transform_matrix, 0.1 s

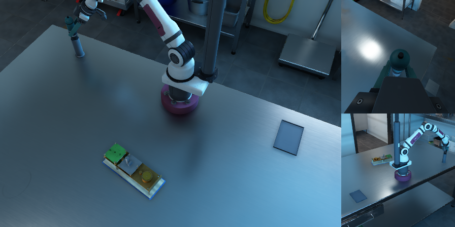R -36 -581 155, 32 -56 -76, -86 -50 0, 37. Camera 804 348 1128, -52 -25 -82, -44 90 0
matrix: 0.385 -0.864 0.324 -0.036 -0.660 -0.503 -0.558 -0.581 0.645 0.001 -0.764 0.155; gripper: 0.037

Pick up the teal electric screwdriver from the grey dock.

matrix: 0.384 -0.864 0.325 -0.036 -0.663 -0.503 -0.555 -0.580 0.643 -0.002 -0.766 0.155; gripper: 0.000
